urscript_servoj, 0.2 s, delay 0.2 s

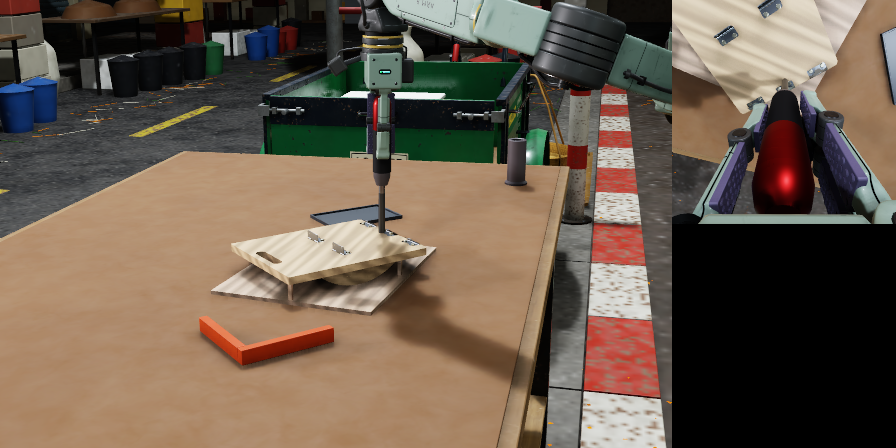R joints -62 105 78 98 74 99 -57, 717 97 190, 2 1 -100, 31 -95 0, 29. Torso joints 610. Base. Camera 386 1511 483, 27 -92 -28, -96 -27 -2
servoj([-1.0887, 1.8245, 1.3562, 1.7153, 1.2973, 1.7308, -0.9878])
rq_move(193)
set_torso([0.610])
set_base([0.000, 0.000, 0.0000])

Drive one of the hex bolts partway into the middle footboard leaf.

servoj([-1.0928, 1.8240, 1.3539, 1.7119, 1.2958, 1.7320, -0.9814])
rq_move(223)
set_base([0.000, 0.000, -0.0001])
